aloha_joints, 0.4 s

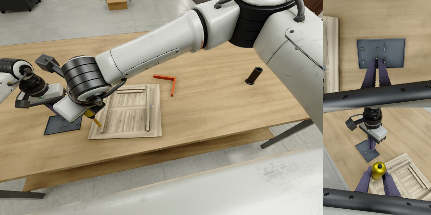R joints 99 0 -102 100 -118 58 -112, 443 182 176, 42 42 -80, 70 -71 0, 32. L joints 55 40 -52 70 -119 93 -154, 546 344 22, 0 0 -100, -11 99 0, 9. Torso joints 343. Base. Head -12 55. Camera 141 -15 541, 56 -12 -82, -21 -98 0
[0.959, 0.706, -0.909, 1.224, -2.078, 1.617, -2.684, 0.07, 1.727, -0.006, -1.786, 1.744, -2.057, 1.008, -1.956, 0.25, 0.343, 0.000, 0.000, 0.000, -0.210, 0.959]

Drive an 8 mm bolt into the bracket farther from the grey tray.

[0.954, 0.698, -0.918, 1.206, -2.080, 1.597, -2.717, 0.07, 1.712, -0.014, -1.799, 1.741, -2.080, 1.003, -1.940, 0.00, 0.343, 0.000, 0.000, 0.000, -0.209, 0.959]
